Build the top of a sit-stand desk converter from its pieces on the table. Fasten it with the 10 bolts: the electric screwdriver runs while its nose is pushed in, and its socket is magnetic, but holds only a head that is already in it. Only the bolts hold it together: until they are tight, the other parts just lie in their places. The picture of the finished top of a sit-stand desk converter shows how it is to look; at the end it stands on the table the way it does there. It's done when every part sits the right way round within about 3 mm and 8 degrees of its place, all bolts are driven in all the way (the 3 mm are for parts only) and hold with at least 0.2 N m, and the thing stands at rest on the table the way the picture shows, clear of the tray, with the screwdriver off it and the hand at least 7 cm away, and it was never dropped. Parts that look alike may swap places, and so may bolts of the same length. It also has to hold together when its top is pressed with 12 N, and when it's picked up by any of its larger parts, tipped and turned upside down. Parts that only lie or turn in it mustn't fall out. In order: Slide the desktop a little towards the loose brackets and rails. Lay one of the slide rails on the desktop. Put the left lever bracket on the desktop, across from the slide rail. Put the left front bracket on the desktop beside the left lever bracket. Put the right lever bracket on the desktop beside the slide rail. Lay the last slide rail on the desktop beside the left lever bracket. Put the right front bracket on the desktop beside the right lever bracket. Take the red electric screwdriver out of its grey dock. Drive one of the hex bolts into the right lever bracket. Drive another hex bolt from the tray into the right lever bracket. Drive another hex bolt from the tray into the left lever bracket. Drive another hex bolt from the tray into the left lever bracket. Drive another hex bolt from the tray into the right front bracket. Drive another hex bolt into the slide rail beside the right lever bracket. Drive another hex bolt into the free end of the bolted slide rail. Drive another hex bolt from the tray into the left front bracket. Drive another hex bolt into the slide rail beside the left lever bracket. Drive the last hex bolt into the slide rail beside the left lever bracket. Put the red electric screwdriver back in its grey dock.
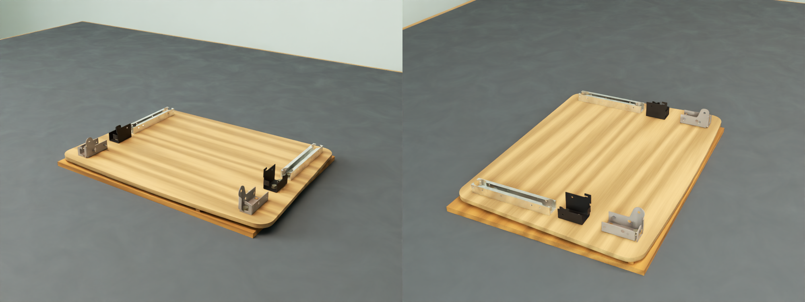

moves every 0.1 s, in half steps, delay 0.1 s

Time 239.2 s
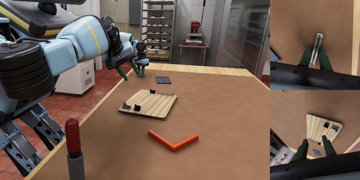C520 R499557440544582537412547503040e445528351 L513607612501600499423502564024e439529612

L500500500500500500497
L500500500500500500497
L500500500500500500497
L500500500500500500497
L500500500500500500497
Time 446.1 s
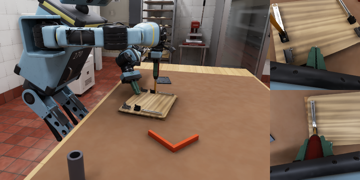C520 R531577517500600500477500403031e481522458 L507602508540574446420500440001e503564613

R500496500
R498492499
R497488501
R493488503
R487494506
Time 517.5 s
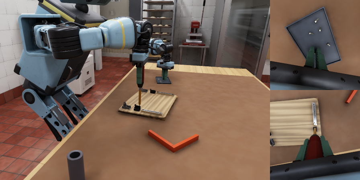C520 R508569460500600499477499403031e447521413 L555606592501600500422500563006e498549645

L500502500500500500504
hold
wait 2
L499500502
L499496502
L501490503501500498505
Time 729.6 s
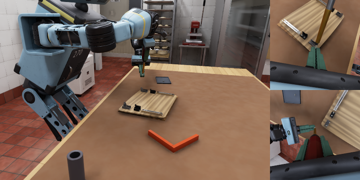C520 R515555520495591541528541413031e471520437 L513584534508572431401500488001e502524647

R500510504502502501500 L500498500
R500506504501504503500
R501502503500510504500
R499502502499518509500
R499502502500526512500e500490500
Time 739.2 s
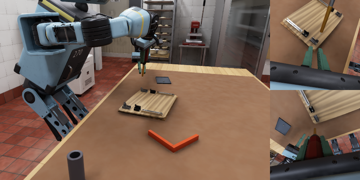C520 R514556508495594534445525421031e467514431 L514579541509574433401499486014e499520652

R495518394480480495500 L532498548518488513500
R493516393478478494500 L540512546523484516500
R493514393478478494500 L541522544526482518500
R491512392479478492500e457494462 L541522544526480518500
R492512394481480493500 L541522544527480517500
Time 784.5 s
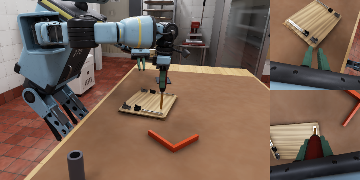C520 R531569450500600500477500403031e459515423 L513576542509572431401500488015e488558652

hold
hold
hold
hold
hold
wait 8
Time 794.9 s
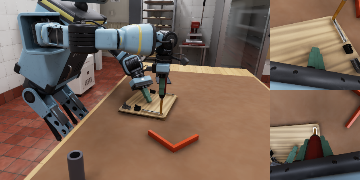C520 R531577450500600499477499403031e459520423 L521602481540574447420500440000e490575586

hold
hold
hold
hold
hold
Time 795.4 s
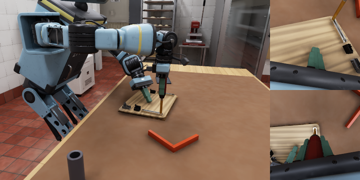C520 R531577450500600499477499403031e459520423 L521602481540574447420500440000e490574586

R500506500
R500502500
R500500500
R499498502
R500496500
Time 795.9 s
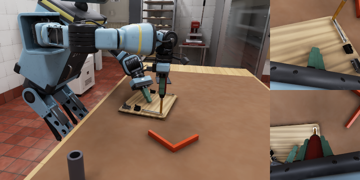C520 R531577450500600499477499403031e459519423 L521602481540574447420500440000e490575586

hold
L500500500
hold
hold
hold
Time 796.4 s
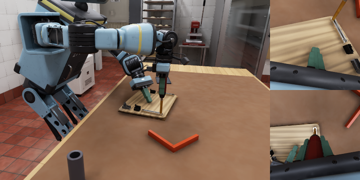C520 R531577450500600500477500403031e459519423 L522602481540574447420500440000e490574586

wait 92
L498502499
hold
R499496502
R499494502 L498504499
R500488500
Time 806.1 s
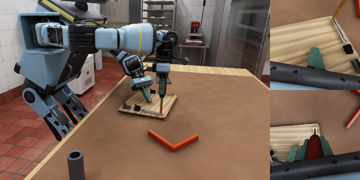C520 R531577450500600499477499403031e459519423 L522602481541574446420500440000e490575586

R500478500
R498466499e498480499
R497458493500502500500 L497504501
R490450482500506500500 L495498504
R479450469500510500500 L492488509
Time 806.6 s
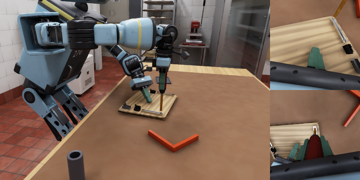C520 R531570450500600500476500403031e458516422 L521602481541574446420500440000e490575586

R466456451500518500500 L490470517
R454468434500524500500 L486456527500500500540e514486520
R446476423499526502500 L485454540502496504540
R442478418500528500500 L485456554505494508540
R442478415500530500500e434494462 L490462574506490513540
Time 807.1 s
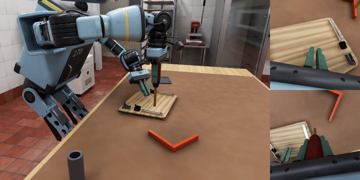C520 R521560435500600500460500409031e447512414 L518593487540575447421500439015e492573591

R444478414500530500500 L495468588508488517531
R445480417499530502500 L497474597510486518500
R443486416499530502500 L498478602511484521500
R443482416500530500500 L497476604511482521500
R441480417500530500500 L496478606511482521500e509494557
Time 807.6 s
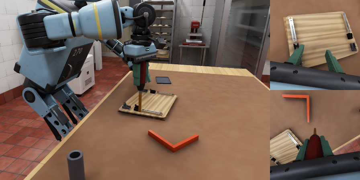C520 R503555409500600499433500426031e426513404 L516584514533585459430492429060e495571608

R441476417500530500500e447496487 L495480607511482521500e512486561
R440476414500530500500 L495478607511484521500e520462575
R442478415500528500500 L496474606512484519500e524434587
R440484414499528502500 L498474607514482520500e523420593
R442484415499530502500 L495474607515480518500e514414595
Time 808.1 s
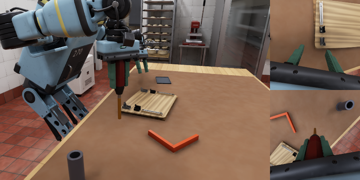C520 R487549386500600500415500447031e413513401 L515578543523593472444489418060e499559629

R442484415500530500500 L496474610515480518500e501416594
R443482416498530499500 L497472608514480516500e490420590
R445484417500530500500 L498472607514480516500e479432581
R450490425499526502500 L496474606516480517500e470436576
R458500442497520501500 L496474603516482517500e466442571
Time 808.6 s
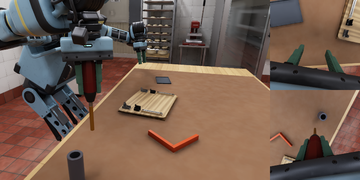C520 R472545365500600501404500471031e408513400 L514571569513598486460493408060e497543649

R471512459497514501500 L495476596514482516500
R482518475500510500500 L496480584511484513500
R495518490 L496484563508488510500
R499516497 L496490545506492506500
R500508500 L499494525504496505500
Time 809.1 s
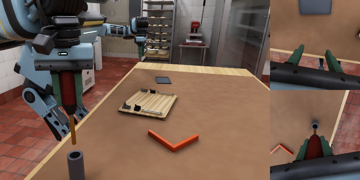C520 R465549355500600500401500483031e407514400 L513566593502600498475499403060e488533664

hold
hold
hold
hold
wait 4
R500502500
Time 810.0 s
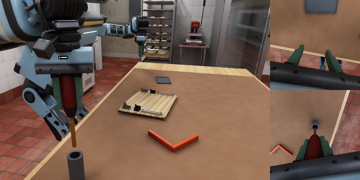C520 R465550355500600500401500483031e406514400 L513565596500600500477500403060e487532665

R500506500
R499514502
R499520502
R498530499
R498538499
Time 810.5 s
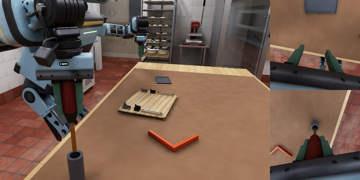C520 R465555355500600500401500483031e405515400 L513565596500600500477500403060e487532665

R497546501
R497552501
R499556502
R502556501
R500548500
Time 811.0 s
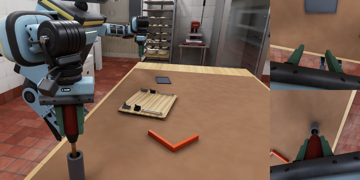C520 R465569355500600500401500483031e403518400 L513565596500600500477500403060e487532665

R498540499
R498528499
R498518499
R500508500
R500504500
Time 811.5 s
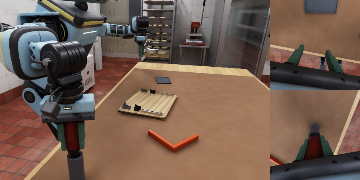C520 R465578354500600500401500483031e403521400 L513565596500600500477500403060e487532665

hold
R500500500
hold
R500498500
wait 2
R500498500
R500500500
R500504500
R500506500
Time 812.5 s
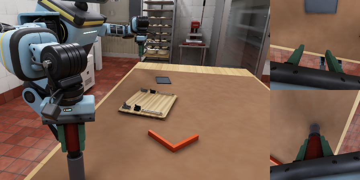C520 R465578354500600500401500483031e403521400 L513565596500600500477500403060e487532665

R500504500
R500504500500500500526
hold
hold
R500502500
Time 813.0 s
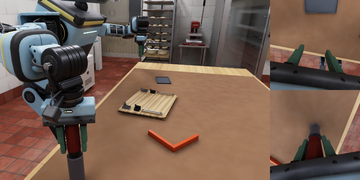C520 R465579355500600500401500483052e403521400 L513565596500600500477500403060e487532665

hold
R500498500
R500490500
R500474500
R500458500
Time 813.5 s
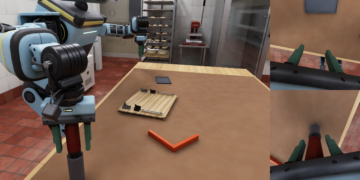C520 R465577355500600500401500483057e403520400 L513565596500600500477500403060e487532665

R503442499
R503430499
R500422500
R496420500e509476501
R498432499
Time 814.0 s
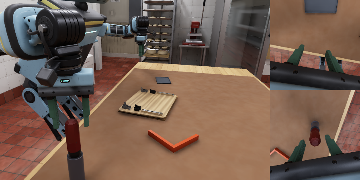C520 R465560354500600500401500483057e404518400 L513565596500600500477500403060e487532665

R500450500
R500470500499500502500
R500484500
hold
hold
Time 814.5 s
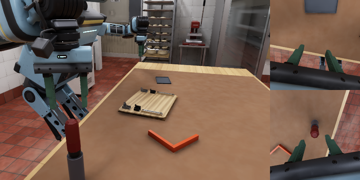C520 R465550354500600500401500483057e406514400 L513565596500600500477500403060e487531665

R500500500
hold
hold
hold
hold
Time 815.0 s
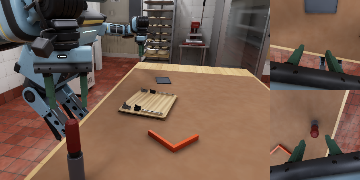C520 R465550354500600500401500483057e406514400 L513565596500600500477500403060e487531665

hold
hold
hold
hold
hold
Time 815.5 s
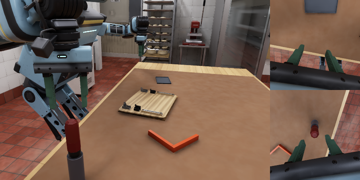C520 R465550354500600500401500483057e406514400 L513565596500600500477500403060e487531665

done
